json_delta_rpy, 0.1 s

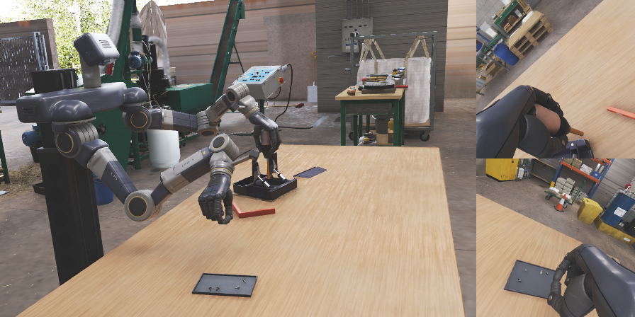R 591 -361 130, 21 -23 -95, -20 -96 19, 0, tips 18 41 106, 19 54 108, 7 44 67, -10 42 61, -22 41 54. L 608 177 214, -1 1 -100, -98 17 2, 27, tips 15 -25 124, 24 -67 125, 6 -67 125, -11 -43 56, -22 -42 51. Base. Camera 914 -1442 580, -24 94 -23, 97 23 -6

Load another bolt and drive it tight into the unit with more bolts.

{"right": {"position": {"x": -3.0, "y": 11.5, "z": 9.6}, "rotation": {"roll": -3.4, "pitch": 2.1, "yaw": 5.5}}, "left": {"position": {"x": -2.1, "y": -9.2, "z": 3.1}, "grip": 0.13}}
